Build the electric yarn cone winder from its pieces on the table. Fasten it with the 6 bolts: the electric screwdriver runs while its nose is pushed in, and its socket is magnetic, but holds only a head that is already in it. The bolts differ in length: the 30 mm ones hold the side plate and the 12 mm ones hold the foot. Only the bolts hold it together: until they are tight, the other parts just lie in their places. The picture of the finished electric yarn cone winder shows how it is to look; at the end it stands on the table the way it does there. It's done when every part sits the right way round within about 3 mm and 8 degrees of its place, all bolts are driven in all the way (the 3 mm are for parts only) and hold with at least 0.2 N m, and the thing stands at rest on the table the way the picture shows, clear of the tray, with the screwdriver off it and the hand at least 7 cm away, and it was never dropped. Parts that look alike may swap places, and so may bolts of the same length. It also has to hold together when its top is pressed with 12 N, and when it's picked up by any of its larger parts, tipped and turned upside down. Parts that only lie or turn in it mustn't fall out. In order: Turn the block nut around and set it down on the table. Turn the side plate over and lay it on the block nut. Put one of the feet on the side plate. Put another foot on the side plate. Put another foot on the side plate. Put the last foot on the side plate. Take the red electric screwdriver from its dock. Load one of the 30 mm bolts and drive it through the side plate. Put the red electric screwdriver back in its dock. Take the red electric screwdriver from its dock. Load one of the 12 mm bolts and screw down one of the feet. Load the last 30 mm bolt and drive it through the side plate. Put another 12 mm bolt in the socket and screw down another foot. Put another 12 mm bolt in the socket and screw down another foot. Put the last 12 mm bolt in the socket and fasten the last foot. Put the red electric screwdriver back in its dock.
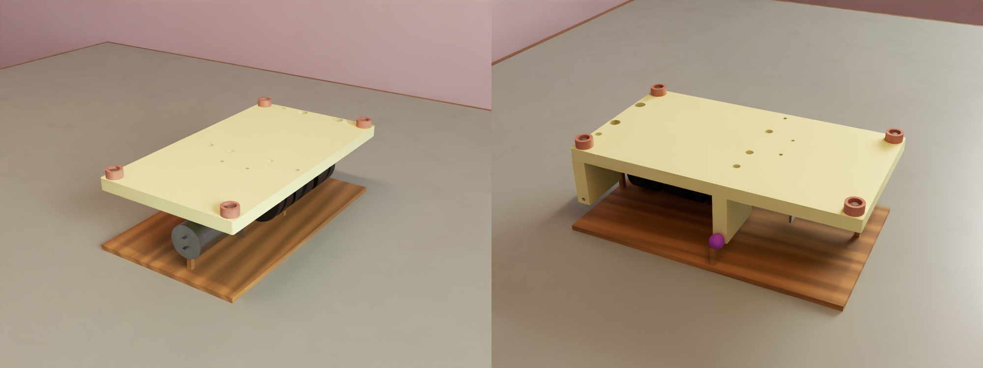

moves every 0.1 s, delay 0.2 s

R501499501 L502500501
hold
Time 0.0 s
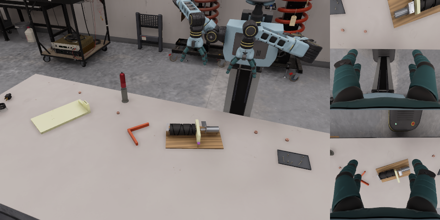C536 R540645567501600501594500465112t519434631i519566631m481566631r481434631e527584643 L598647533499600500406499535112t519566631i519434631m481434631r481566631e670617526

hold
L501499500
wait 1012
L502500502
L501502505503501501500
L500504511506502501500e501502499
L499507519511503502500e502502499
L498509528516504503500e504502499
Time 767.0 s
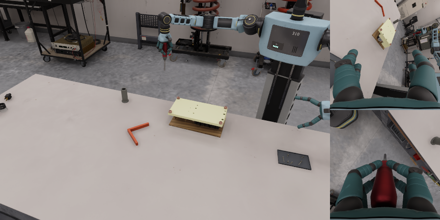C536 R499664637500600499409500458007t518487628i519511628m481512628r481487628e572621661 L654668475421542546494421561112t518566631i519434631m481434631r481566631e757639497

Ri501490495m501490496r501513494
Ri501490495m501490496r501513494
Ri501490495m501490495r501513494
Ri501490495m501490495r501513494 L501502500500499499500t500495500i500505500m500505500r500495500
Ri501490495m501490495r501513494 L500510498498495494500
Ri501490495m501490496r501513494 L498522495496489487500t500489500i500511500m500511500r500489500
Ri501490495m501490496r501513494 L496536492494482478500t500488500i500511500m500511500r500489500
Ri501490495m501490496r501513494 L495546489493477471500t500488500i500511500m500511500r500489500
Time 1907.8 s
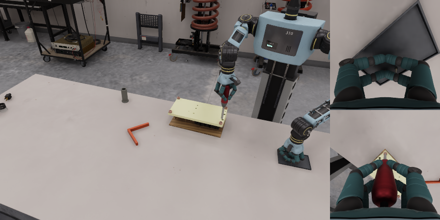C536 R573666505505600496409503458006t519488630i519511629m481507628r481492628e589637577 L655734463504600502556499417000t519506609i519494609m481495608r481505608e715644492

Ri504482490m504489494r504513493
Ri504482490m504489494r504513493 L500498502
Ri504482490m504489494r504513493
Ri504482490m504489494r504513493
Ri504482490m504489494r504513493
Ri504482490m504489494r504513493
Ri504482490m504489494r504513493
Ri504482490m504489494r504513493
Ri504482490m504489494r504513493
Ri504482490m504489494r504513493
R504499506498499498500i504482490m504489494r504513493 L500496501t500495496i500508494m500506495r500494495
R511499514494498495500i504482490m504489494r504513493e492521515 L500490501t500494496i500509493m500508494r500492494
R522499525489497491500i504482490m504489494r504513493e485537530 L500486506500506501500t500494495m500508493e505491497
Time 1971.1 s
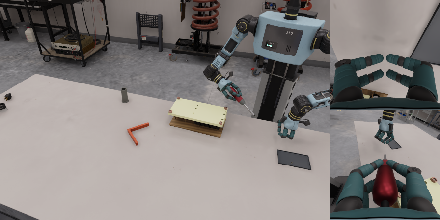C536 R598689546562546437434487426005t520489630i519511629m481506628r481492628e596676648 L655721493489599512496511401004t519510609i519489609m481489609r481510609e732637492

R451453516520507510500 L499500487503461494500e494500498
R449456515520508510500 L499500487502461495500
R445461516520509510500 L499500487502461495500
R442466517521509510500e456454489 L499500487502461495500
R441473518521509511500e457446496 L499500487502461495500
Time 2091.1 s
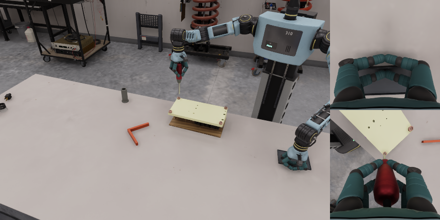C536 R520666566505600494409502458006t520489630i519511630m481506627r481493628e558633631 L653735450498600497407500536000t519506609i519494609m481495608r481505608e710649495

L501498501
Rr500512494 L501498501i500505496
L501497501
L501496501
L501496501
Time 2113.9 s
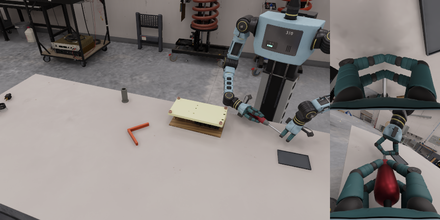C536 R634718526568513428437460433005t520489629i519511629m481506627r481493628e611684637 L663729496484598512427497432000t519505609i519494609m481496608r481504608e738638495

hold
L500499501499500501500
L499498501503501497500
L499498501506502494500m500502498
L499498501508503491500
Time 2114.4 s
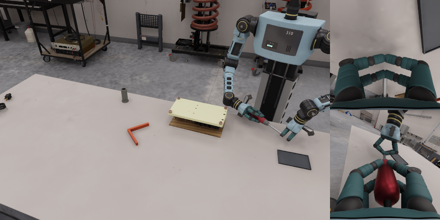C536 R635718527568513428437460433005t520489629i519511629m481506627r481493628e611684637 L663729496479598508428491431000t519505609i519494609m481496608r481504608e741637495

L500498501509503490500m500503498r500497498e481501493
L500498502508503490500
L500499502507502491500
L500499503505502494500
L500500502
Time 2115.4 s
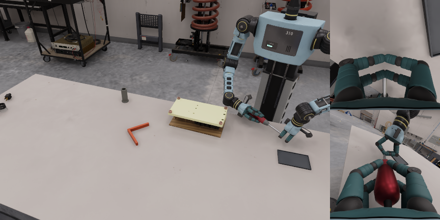C536 R634718527568513428437460433005t520489629i519511629m481506627r481493628e611684637 L663729496491598519426506433000t519505609i519494609m481496608r481504608e735638493

L500498502491497510500
L500498502493498508500
L501498502495499506500
L501499502498499502500
L500500502501500498500i500506496m500504497r500496497
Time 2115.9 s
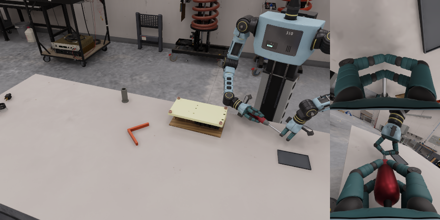C536 R634718527568513428437460433005t520489629i519511629m481506627r481493628e611684637 L662728496479597508428490431000t519505609i519494609m481495608r481505608e740637495

L499500502505501495500t500496497
L499500501507502492500i500507495m500505496r500495496
L499499501506502493500t500495497m500506496
Lt500495496i500508494m500506495r500494495
Lm500507495
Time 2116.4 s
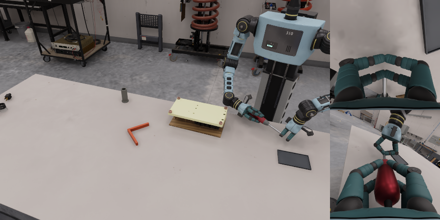C536 R634718526568513428437460433005t520489629i519511629m481506627r481493628e611684637 L663729496485598513427498432000t519505609i519494609m481496608r481504608e738637494

Lt500496498i500506496m500505497r500495497
Lt500498498i500504497m500503498r500497498
hold
Lt500497498
Li500505497
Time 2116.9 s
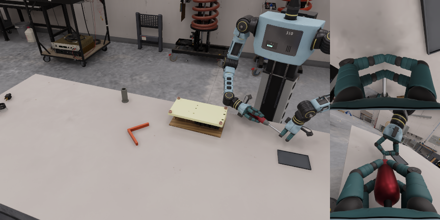C536 R635718527568513428437460433005t520489629i519511629m481506627r481493628e611684637 L662729496487598515427500432000t519505609i519494609m481496608r481505608e737638494

Lt500496498i500506496m500504497r500496497
Lm500505497
Lt500496497i500507495m500505496r500495496
Lt500495497i500508495m500506496r500494496
Lt500495496i500508494m500506495r500494495
Li500509494m500507495r500493495
Li500508494m500506495r500494495
Lt500497498i500505497m500503498r500497498
Li500504497
hold
Lt500497498
Li500505497
Lt500496498i500506496m500504497r500496497
Lt500496497i500507495
Lm500505496r500495496
Lt500495497i500508495m500506496r500494496
Lt500495496i500508494m500506495r500494495
Lt500496497i500507495m500505496r500494496
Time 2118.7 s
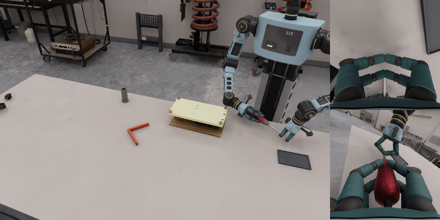C536 R634718527568513428437460433005t520489629i519511629m481506627r481493628e611684637 L662729496487598515427500432000t519505609i519494609m481496608r481505608e737638494

Lt500497498i500505497m500503498r500497498
hold
hold
R499499503
R498499504
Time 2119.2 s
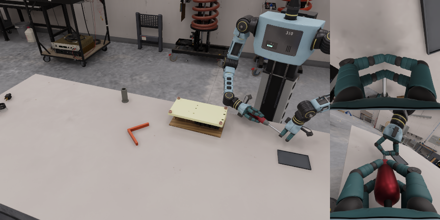C536 R634718527568513428437460433005t520489629i519511629m481506627r481493628e611684637 L662729496487598515427500432000t519505609i519494610m481496608r481505608e737638494

R496498507
R493497510
R490498513
R487499516
R487500515
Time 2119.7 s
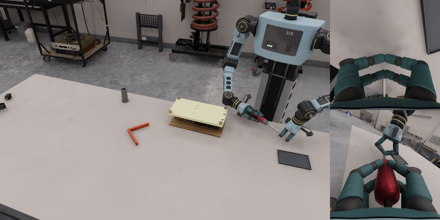C536 R633717528568513428437460433005t520489629i519511629m481506627r481493628e611683639 L662729496487598515427500432000t519505609i519494610m481496608r481505608e737638494

R490500513
R493501509
hold
hold
hold
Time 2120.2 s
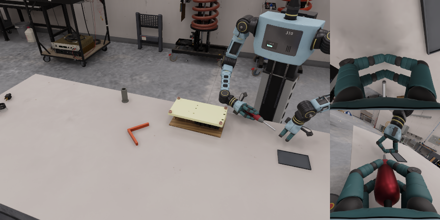C536 R629718533568513428437460433005t520489629i519511629m481506627r481493628e609683642 L662729496487598515427500432000t519505609i519494610m481496608r481505608e737638494

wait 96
R503498498498500501500
R508497493496499503500 L499499502
R511496489496499503500
R512498488497499503500
R509499491498500502500 L500499502
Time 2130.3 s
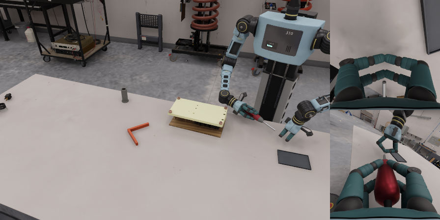C536 R630718532568512428438458434005t520489629i519511629m481506627r481493628e610683641 L662729497487598515427500432000t519505609i519494610m481496608r481505608e737638494

R506499495e499499494
hold
hold
hold
hold
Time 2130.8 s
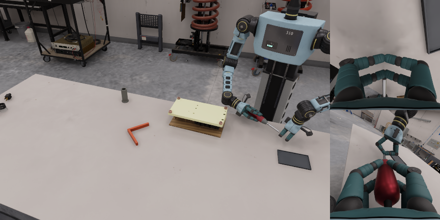C536 R633717529568512428439455435005t520489629i519511629m481506627r481493628e611683639 L662728497487598515427500432000t519505609i519494610m481496608r481505608e736637494

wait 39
L498499503
L497499504
L497499505
L498499504499500501500
L499499503496499504500
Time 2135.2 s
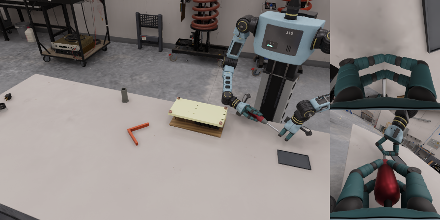C536 R633717529568512428439455435005t520489629i519511629m481506627r481493628e611683639 L661728497487598515426500432000t519505609i519494610m481496608r481505608e736638494

L500499502494498507500
L500499502494498508500
L500499502495498506500
hold
L499500502500500500500
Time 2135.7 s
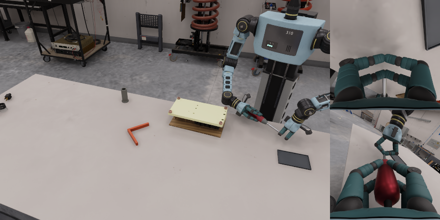C536 R633717529568512428439455435005t520489629i519511629m481506627r481493628e611683639 L661728498479597508428490431000t519505609i519494610m481496608r481505608e739637495

L499499502504502496500
L499499501506502493500
L500498502508503491500
L500499502509503490500
L500498502509503490500
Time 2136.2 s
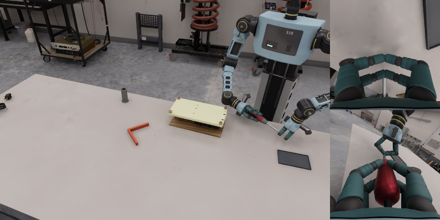C536 R633717529568512428439455435005t520489629i519511629m481506627r481493628e611683639 L661728498484598513427497432000t519505609i519494610m481496608r481505608e737638494

L500499502507502492500
hold
hold
L500500501498500501500
L499500501495499505500
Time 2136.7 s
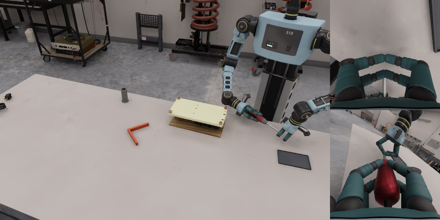C536 R633717529568512428439455435005t520489629i519511629m481506627r481493628e611683639 L661728499494597522425510434000t519505609i519494610m481496608r481504608e732639493

L499499501493498508500
L500498501492497510500
L500497501491497510500
L500497502492497509500
L500498502494498507500
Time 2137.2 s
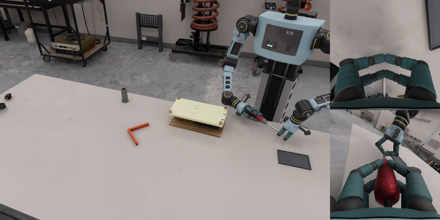C536 R633717529568512428439455435005t520489629i519511629m481506627r481493628e611683639 L661728498484598513427497432000t519505609i519494610m481496608r481504608e737638494

L500499502496499505500
L500500502499500501500
L500500502502501497500
L500500501505502494500
L499499501507502493500
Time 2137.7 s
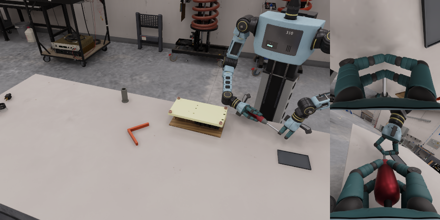C536 R633717529568512428439455435005t520489629i519511629m481506627r481493628e611683639 L661728499479598508428491431000t519505609i519494610m481496608r481505608e739637495

hold
L500499502503501497500
hold
L500499501500500499500
L500499501
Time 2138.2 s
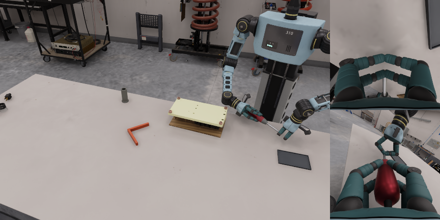C536 R633717529568512428439455435005t520489629i519511629m481506627r481493628e610683639 L661728499486598515426499432000t519505609i519494610m481496608r481505608e736638494

hold
hold
hold
hold
hold
Li500506496m500504497r500496497
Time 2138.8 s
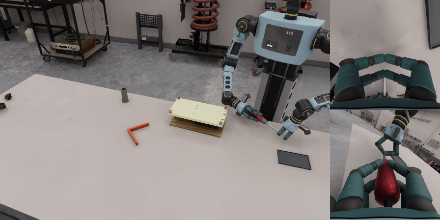C536 R633717529568512428439455435005t520489629i519511629m481506627r481493628e610683639 L661728499486598515427500432000t519505609i519494610m481496608r481505609e736638494

Lt500496497i500507495
Lm500505496r500495496
Lt500495497m500506496r500494496
Lt500495496i500508494m500506495r500494495
Li500509494m500507495r500493495
Lt500494496i500509493m500507494r500492494
Lt500494495i500510492m500508493
Lr500491493
Lt500496497i500507495m500506496r500494496
Lt500497498i500505497m500503498r500497498
hold
Lt500497498
hold
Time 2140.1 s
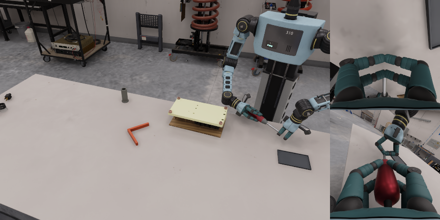C536 R633717529568512428439455435005t520489629i519511629m481506627r481493628e611683639 L661728499486598515427500432000t519505609i519494610m481496608r481504609e736638494

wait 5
R499499502
R498498503
R496497506
R493496510
R489497514
R486498516 Li500506496m500504497r500496497
R487500515 Lt500496497i500506495
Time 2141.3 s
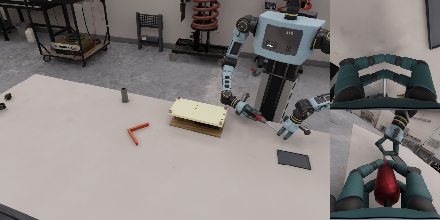C536 R631717531568512428439455435005t520489629i519511629m481506627r481493628e610683641 L661728499486598515427500432000t519505609i519494610m481496609r481505609e736638494

R489500512 Li500507495m500505496r500495496
Lt500495497m500506496r500494496
Lt500495496i500508494m500506495r500494495
R499499502 Li500509493m500506495r500494495
Lt500494496m500507495r500493495
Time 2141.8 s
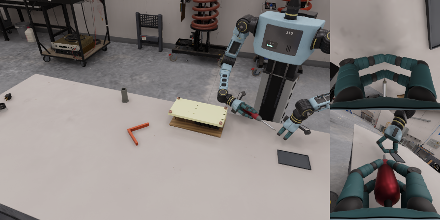C536 R627717535568512428439455435005t520489629i519511629m481506627r481493628e608682644 L661728499486598515427500432000t519505609i519494610m481496608r481504608e736638494

Li500510492m500507494r500493494
Lt500494495m500508494r500492494
hold
hold
Lt500494495i500511491m500508493r500492493
hold
hold
Li500511492
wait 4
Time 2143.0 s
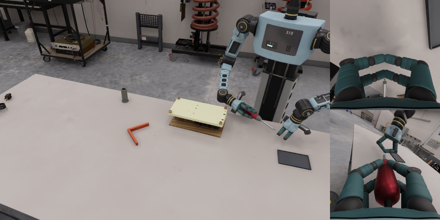C536 R627717535568512428439455435005t520489629i519511629m481506627r481493628e608682644 L661728499486598515427500432000t519505608i519494609m481496608r481504608e736638494

hold
hold
hold
hold
hold
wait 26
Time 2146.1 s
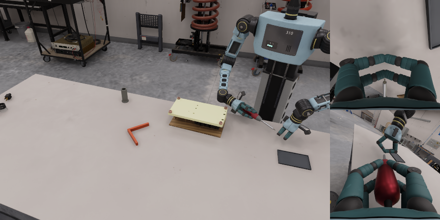C536 R627717535568512428439455435005t520489629i519511629m481506627r481493628e608682644 L661728499486598515427500432000t519505608i519494609m481496608r481504608e736638494

hold
hold
hold
hold
hold
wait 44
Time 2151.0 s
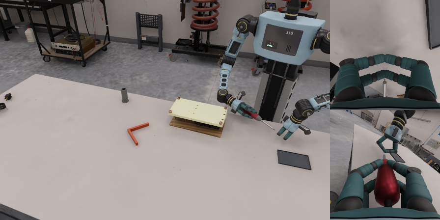C536 R627717535568512428439455435005t520489629i519511629m481506627r481493628e608682644 L661728499486598515427500432000t519505608i519494609m481496608r481504608e736638494

hold
hold
hold
hold
hold
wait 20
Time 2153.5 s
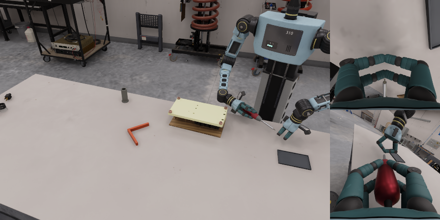C536 R627717535568512428439455435005t520489629i519511629m481506627r481493628e608682644 L661728499486598515427500432000t519505608i519494609m481496608r481504608e736638494

hold
hold
hold
hold
hold
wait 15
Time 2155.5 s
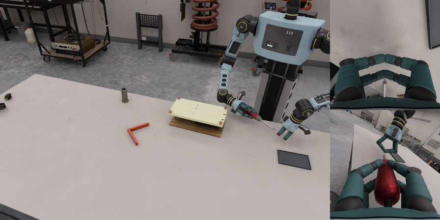C536 R627717535568512428439455435005t520489629i519511629m481506627r481493628e608682644 L661728499486598515427500432000t519505608i519494609m481496608r481504608e736638494

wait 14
Lt500495496i500508493m500506495r500494495
Lt500500498i500503496m500500498r500499498
Lt500505500i500497499m500495500r500505500
Lt500505500i500496500m500494501r500506501
Lt500504501
hold
hold
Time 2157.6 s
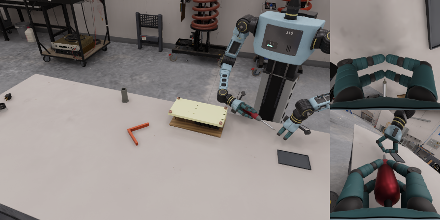C536 R627717535568512428439455435005t520489629i519511629m481506627r481493628e608682644 L661728499486598515427500432002t519509609i519491609m481491608r481509608e736638494

Li500499500
L501500501
L501500500
L501499500
L501498500
R498498504 L502493499
R496496507 L503487498
R491485512 L504481497
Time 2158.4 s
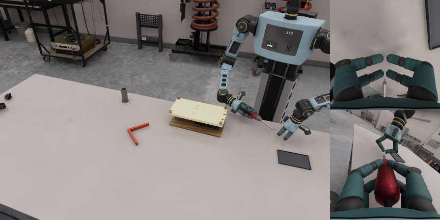C536 R627717535568512428439455435005t520489629i519511629m481506627r481493628e608682644 L661728498486598515427500432004t519510609i519490609m481490609r481510609e736638494

R486470517 L505477496
R486455517 L505481497
R490446513 L503487498
R495448507
R498457503
